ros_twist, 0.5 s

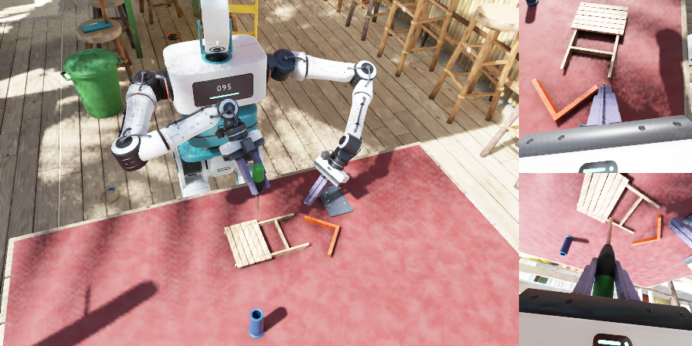R 464 22 282, 60 21 -77, -34 94 0, 35. L 402 237 66, 15 -57 -81, -95 -32 5, 2. Base. Camera 1231 -249 1186, -66 23 -72, 32 95 1

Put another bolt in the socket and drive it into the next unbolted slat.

right_twist: {linear: {x: -0.002, y: 0.067, z: -0.011}, angular: {x: 0.00, y: 0.00, z: 0.00}}
right_gripper: {position: 0.000}
left_twist: {linear: {x: 0.057, y: -0.210, z: 0.043}, angular: {x: -0.89, y: -0.31, z: -0.06}}
left_gripper: {position: 0.000}
cmd_vel: {linear: {x: 0.000, y: 0.000}, angular: {z: 0.000}}
